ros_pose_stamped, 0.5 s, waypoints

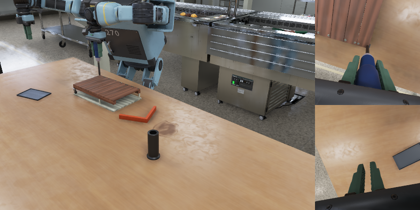R 434 -390 253, 0 1 -100, 31 95 1, 12. L 353 4 181, 1 1 -100, -22 -98 -1, 34. Base. Camera 1590 935 619, -81 -38 -44, -42 91 0
right_pose: {position: {x: 0.4342, y: -0.3905, z: 0.2529}, orientation: {x: -0.155, y: -0.988, z: -0.003, w: 0.000}}
right_gripper: {position: 0.0125}
left_pose: {position: {x: 0.3532, y: 0.0043, z: 0.1808}, orientation: {x: -0.994, y: 0.110, z: -0.003, w: 0.005}}
left_gripper: {position: 0.0340}
base: {forward: 0.0000, left: 0.0000, turn_left: 0.000}

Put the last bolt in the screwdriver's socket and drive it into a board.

right_pose: {position: {x: 0.4345, y: -0.3905, z: 0.2525}, orientation: {x: -0.155, y: -0.988, z: -0.003, w: 0.001}}
left_pose: {position: {x: 0.3533, y: 0.0042, z: 0.1751}, orientation: {x: -0.994, y: 0.110, z: -0.001, w: 0.004}}
left_gripper: {position: 0.0201}
base: {forward: 0.0001, left: 0.0002, turn_left: 0.000}
